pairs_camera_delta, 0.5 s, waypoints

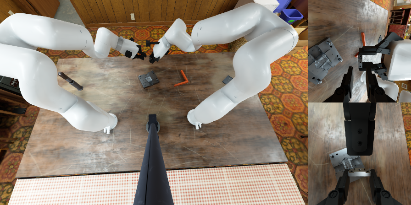R -10 -325 749, -57 33 75, -5 -93 37, 38. L -85 -330 724, 81 17 56, 59 -32 -74, 24. Camera 782, 0 -36 -93

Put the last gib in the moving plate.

R: position x=+0 y=+0 z=+0 grip=-38 | L: position x=+26 y=+6 z=+17 rotation rx=+0.0 ry=+0.0 rz=+0.0
